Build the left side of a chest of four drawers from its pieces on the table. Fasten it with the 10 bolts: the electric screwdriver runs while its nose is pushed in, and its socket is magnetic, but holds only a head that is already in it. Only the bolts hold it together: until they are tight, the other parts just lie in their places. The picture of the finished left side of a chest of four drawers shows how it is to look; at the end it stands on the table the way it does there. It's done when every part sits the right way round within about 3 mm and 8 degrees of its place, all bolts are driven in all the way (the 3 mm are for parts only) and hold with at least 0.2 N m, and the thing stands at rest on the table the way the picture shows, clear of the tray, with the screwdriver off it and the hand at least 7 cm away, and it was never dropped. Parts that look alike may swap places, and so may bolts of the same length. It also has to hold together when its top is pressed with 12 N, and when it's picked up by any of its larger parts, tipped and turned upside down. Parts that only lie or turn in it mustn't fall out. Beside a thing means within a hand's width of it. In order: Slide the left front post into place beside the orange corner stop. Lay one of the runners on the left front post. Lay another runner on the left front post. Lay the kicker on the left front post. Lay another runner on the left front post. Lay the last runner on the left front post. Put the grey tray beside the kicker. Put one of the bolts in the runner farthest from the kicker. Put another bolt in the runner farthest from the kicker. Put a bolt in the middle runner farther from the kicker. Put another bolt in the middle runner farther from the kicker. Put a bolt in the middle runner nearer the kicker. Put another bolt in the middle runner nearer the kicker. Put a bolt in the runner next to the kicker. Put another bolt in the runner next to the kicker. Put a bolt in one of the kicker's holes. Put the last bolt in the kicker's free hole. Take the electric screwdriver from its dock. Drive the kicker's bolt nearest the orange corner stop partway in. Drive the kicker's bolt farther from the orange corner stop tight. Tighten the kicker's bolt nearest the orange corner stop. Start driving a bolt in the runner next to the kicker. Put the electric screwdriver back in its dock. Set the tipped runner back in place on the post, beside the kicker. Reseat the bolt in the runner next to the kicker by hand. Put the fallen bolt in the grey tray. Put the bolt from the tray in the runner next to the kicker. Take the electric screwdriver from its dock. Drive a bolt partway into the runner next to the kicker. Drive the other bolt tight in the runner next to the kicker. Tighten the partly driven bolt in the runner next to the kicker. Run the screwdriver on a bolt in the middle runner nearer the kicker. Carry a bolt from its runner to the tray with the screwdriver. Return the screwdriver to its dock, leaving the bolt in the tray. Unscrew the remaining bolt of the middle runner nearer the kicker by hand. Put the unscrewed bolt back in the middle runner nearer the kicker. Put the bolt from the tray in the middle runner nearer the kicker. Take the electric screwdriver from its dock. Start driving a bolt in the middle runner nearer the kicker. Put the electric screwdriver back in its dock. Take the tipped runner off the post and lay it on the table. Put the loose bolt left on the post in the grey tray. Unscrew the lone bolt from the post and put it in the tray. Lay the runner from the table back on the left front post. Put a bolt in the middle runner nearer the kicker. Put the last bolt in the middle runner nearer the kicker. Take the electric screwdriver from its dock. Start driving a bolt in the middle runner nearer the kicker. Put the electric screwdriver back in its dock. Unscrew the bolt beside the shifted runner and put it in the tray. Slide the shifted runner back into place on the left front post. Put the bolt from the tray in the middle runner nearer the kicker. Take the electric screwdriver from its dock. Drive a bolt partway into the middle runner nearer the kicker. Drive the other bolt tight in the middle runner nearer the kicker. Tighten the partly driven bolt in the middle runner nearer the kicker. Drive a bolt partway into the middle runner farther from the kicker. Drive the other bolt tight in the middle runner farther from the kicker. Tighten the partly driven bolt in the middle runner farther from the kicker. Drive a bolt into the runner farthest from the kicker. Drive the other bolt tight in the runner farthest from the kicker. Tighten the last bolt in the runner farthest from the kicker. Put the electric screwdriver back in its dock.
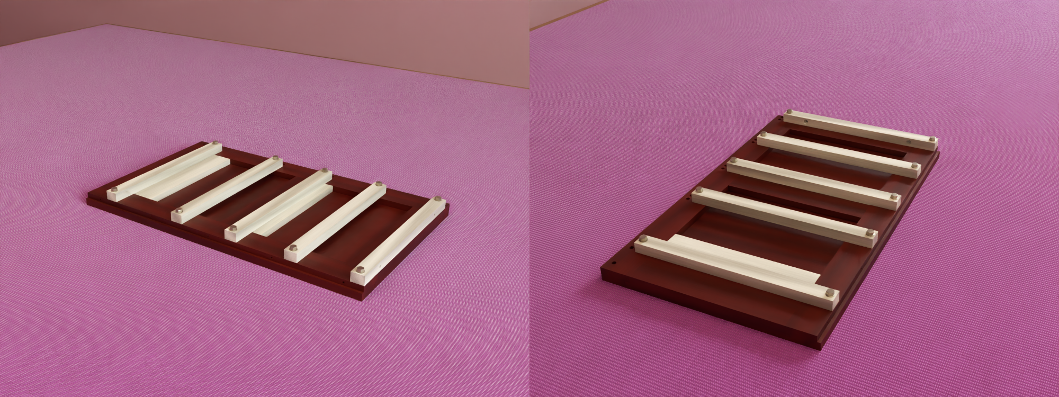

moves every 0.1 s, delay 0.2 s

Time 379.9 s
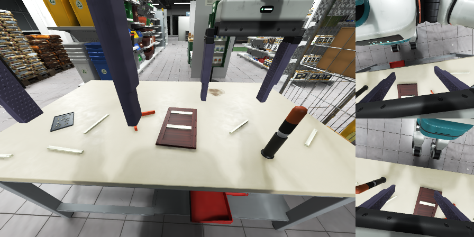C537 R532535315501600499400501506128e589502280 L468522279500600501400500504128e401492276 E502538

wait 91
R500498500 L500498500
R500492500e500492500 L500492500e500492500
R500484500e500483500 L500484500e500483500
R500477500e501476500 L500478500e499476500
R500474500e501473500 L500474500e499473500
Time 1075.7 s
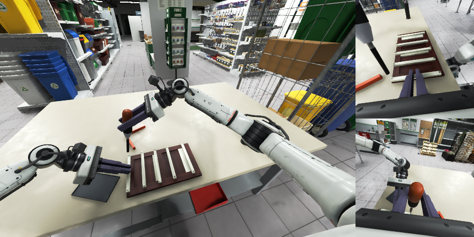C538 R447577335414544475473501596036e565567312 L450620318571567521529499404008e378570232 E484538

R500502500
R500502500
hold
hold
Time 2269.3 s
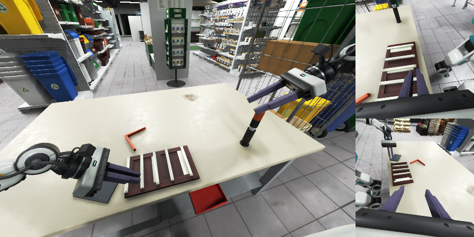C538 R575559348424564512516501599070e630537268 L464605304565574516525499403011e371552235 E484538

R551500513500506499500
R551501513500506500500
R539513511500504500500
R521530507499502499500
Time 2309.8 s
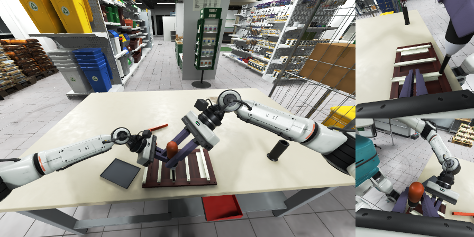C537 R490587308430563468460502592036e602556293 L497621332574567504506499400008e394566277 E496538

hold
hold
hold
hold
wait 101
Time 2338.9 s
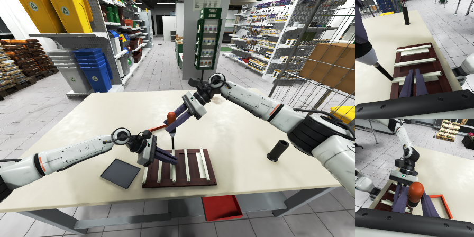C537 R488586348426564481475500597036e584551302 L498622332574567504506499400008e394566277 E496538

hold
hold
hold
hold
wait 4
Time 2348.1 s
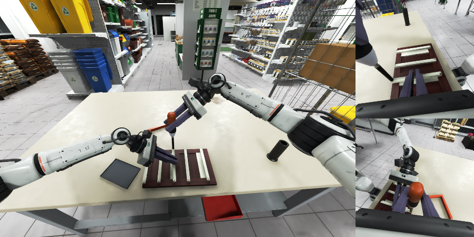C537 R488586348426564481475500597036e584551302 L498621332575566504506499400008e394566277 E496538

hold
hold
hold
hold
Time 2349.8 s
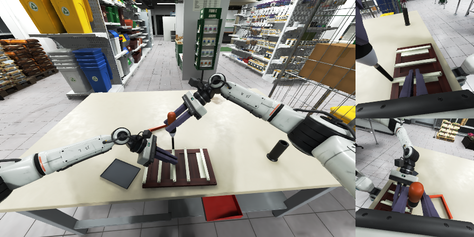C537 R488586348426564481476500597036e584551302 L498621332575566504506499400008e394566277 E496538

hold
hold
hold
hold
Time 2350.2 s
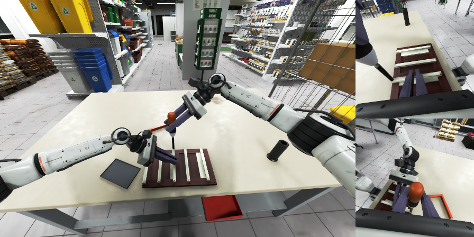C537 R488586348426564481476500597036e584551302 L498621332575566504506499400008e394566277 E496538

hold
hold
hold
hold
hold
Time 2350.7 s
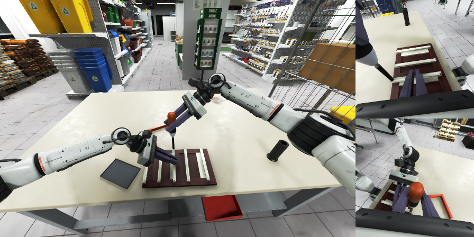C537 R488586348426564481475500597036e584551302 L498621332575566504506499400008e394566277 E496538

hold
hold
hold
hold
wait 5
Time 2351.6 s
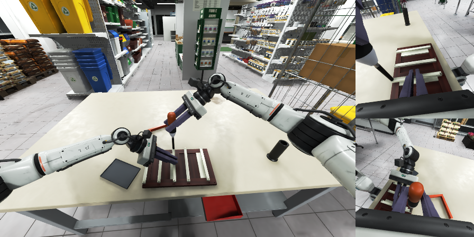C537 R488586348426565481475500597036e584551302 L498621332575566504506499400008e394566277 E496538

hold
hold
hold
hold
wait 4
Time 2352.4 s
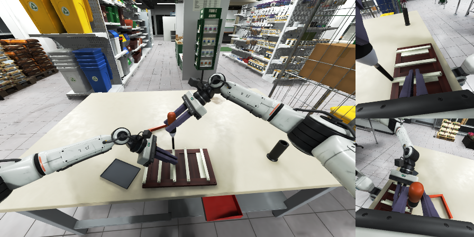C537 R488586348426565481475500597036e584551302 L498621332575566504506499400008e394566277 E496538

hold
hold
hold
hold
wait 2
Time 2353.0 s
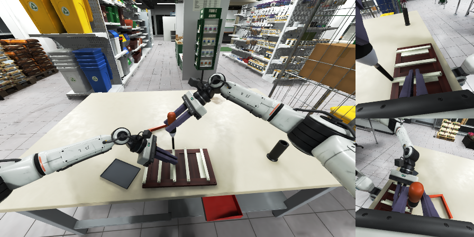C537 R488586348426565481475500597036e584551302 L498621332575566504506499400008e394566277 E496538

R499502501500500500500
hold
hold
hold
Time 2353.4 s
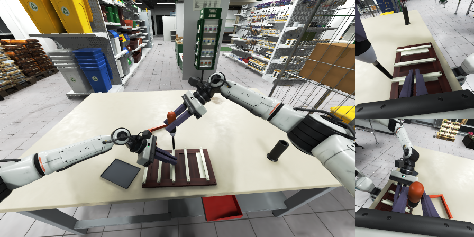C537 R488585348426564481475500597036e584551302 L497622332574567504506499400008e394566277 E496538

hold
hold
hold
hold
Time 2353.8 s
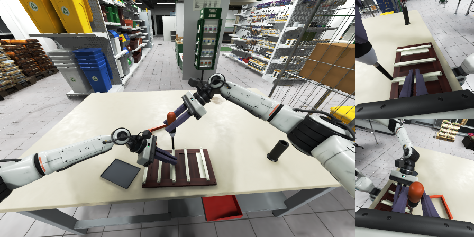C537 R488586348426564481475500597036e584551302 L497622332574567504506499400008e394566277 E496538

hold
hold
hold
hold
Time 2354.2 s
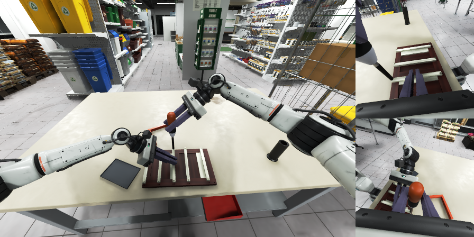C537 R488586348426564481475501597036e584551302 L497622332574567504506499400008e394566277 E496538

hold
hold
hold
hold
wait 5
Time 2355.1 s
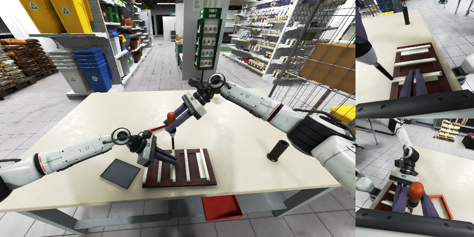C537 R488586348426564481475501597036e584551302 L497622332574567504506499400008e394566277 E496538

hold
hold
hold
hold
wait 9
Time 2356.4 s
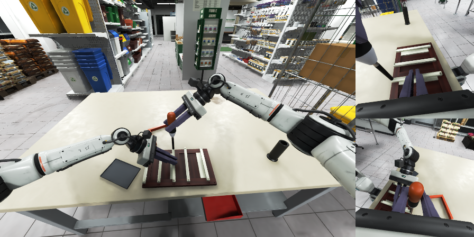C537 R488586348426564481475501597036e584551302 L497622332574567504506499400008e394566277 E496538

hold
hold
hold
hold
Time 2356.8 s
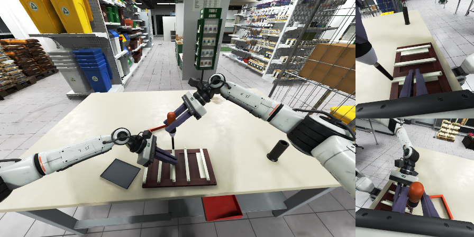C537 R488586348426564481475501597036e584551302 L497622332574567504506499400008e394566277 E496538

hold
hold
hold
hold
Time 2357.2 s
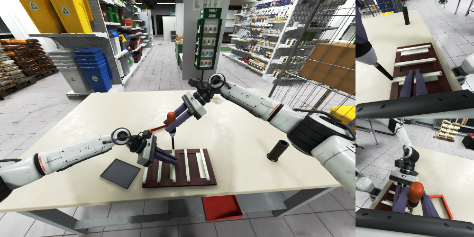C537 R488586348426564481475501597036e584551302 L497622332574567504506499400008e394566277 E496538

hold
hold
hold
hold
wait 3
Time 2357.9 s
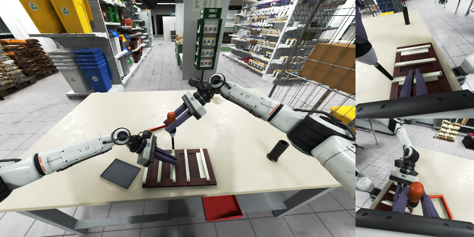C537 R488586348426564481475501597036e584551302 L497622332574567504506499400008e394566277 E496538

hold
hold
hold
hold
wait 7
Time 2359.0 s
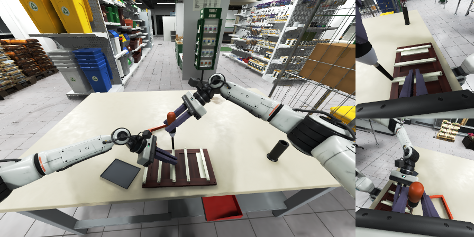C537 R488586348425564481475501597036e584551302 L497622332574567504506499400008e394566277 E496538

hold
hold
hold
hold
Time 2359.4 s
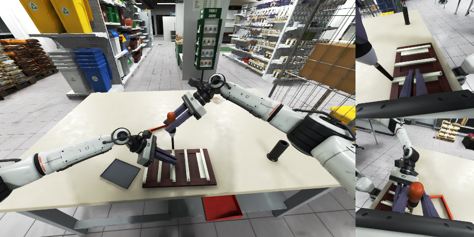C537 R488586348425564481475501597036e584552302 L497622332574567504506499400008e394566277 E496538

hold
hold
hold
hold
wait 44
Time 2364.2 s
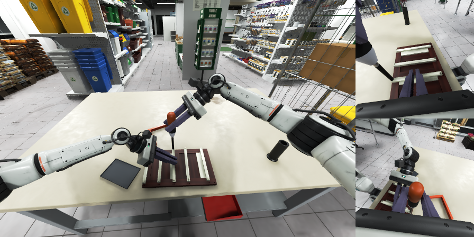C537 R488586348425564481475501597036e584552302 L497622332574567504506499400008e394566277 E496538

hold
hold
hold
hold
hold
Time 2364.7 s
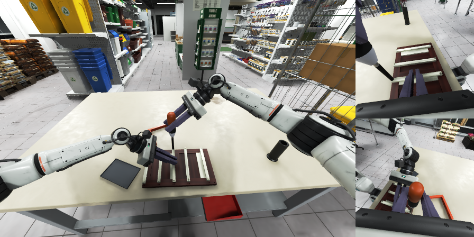C537 R488586348425564481476501597036e584552302 L497622332574567504506499400008e394566277 E496538

hold
hold
hold
hold
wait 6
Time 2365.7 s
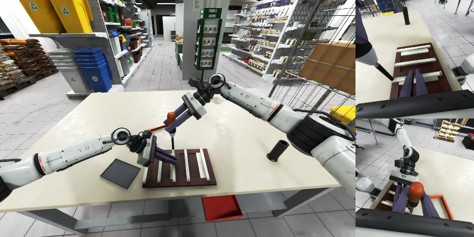C537 R488586347425564480475501597036e584552302 L497622332574567504506499400008e394566277 E496538

hold
hold
hold
hold
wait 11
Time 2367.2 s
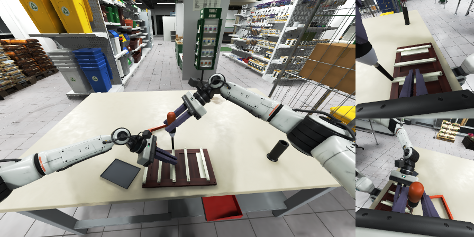C537 R488586348425564480475501597036e584552302 L497622332574567504506499400008e394566277 E496538

hold
hold
hold
hold
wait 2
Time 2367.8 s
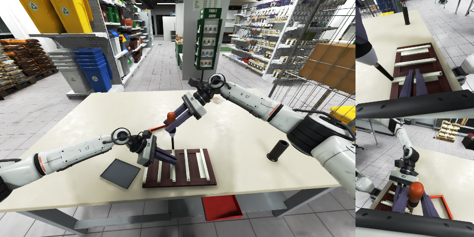C537 R488586348425564480475501597036e584552302 L497622332574567504506499400008e394566277 E496538

hold
hold
hold
hold
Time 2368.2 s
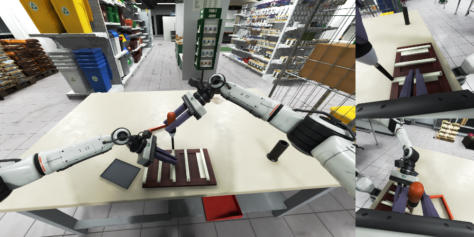C537 R488586348425564480476501597036e584552302 L497622332574567504506499400008e394566277 E496538

hold
hold
hold
hold
hold
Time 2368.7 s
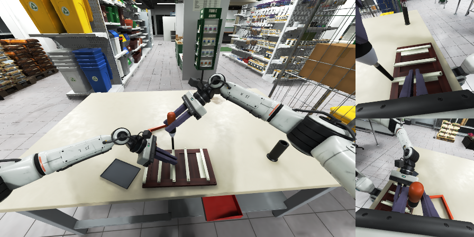C537 R488586347425564480475501597036e584552302 L497622332574567504506499400008e394566277 E496538

hold
hold
hold
hold
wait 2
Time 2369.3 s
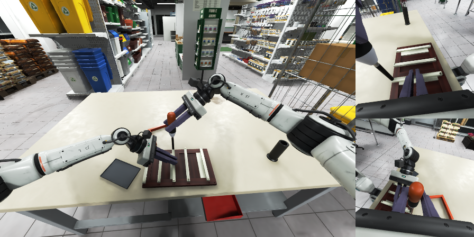C537 R488586347425564480475501597036e584552302 L497622332574567504506499400008e394566277 E496538

hold
hold
hold
hold
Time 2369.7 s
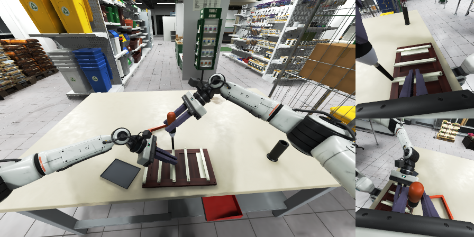C537 R488586347425564480475501597036e584552302 L497622332574567504506499400008e394566277 E496538

hold
hold
hold
hold
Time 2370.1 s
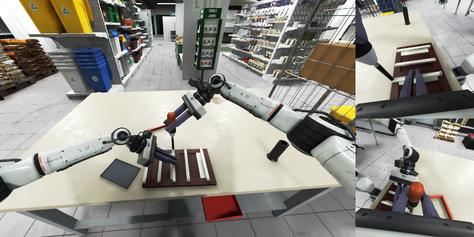C537 R488586348425564480475501597036e584552302 L497622332574567504506499400008e394566277 E496538

hold
hold
hold
hold
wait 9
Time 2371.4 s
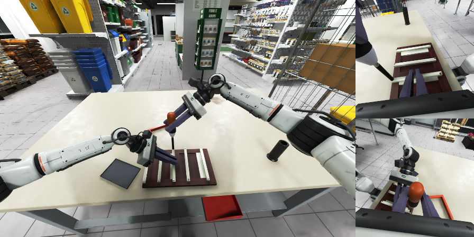C537 R488586348425564480475501597036e584552302 L497622332574567504506499400008e394566277 E496538

hold
hold
hold
hold
hold
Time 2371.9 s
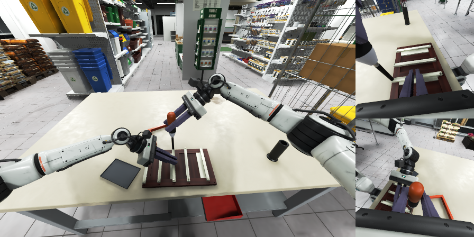C537 R488586348425564480475501597036e584552302 L497622332574567504506499400008e394566277 E496538

hold
hold
hold
hold
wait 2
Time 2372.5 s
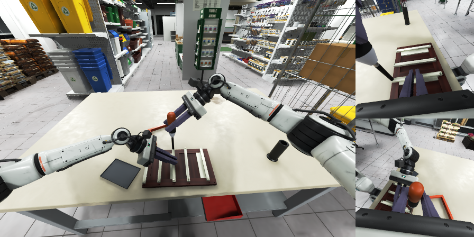C537 R488586348425564481475501597036e584552302 L498622332574567504506499400008e394566277 E496538

hold
hold
hold
hold
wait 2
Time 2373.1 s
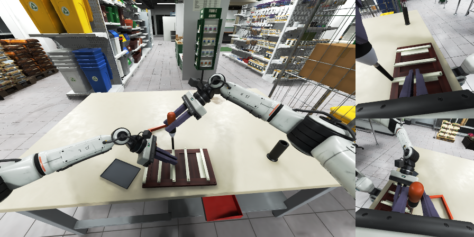C537 R488586348425564481475501597036e584552302 L498622332574567504506499400008e394566277 E496538

hold
hold
hold
hold
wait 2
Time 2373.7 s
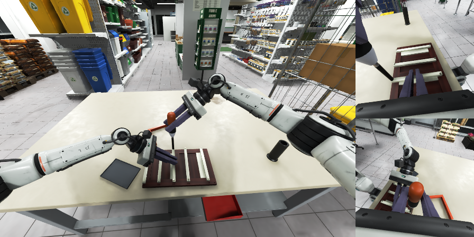C537 R488586348425564481475501597036e584552302 L498622332574567504506499400008e394566277 E496538

hold
hold
hold
hold
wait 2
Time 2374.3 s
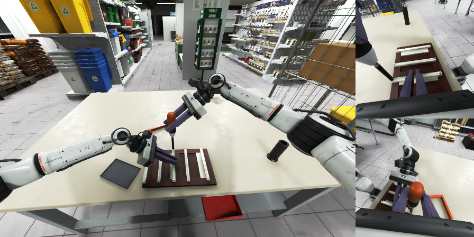C537 R488586348425564481475501597036e584551302 L498622332574567504506499400008e394566277 E496538

hold
hold
hold
hold
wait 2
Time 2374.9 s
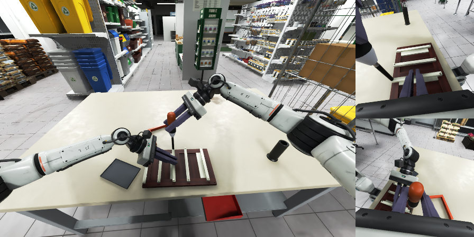C537 R488586348425564481475501597036e584551302 L498622332574567504506499400008e394566277 E496538

hold
hold
hold
hold
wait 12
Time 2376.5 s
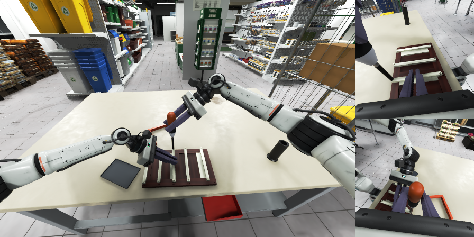C537 R488586348425564481475501597036e584551302 L498622332574567504506499400008e394566277 E496538

hold
hold
hold
hold
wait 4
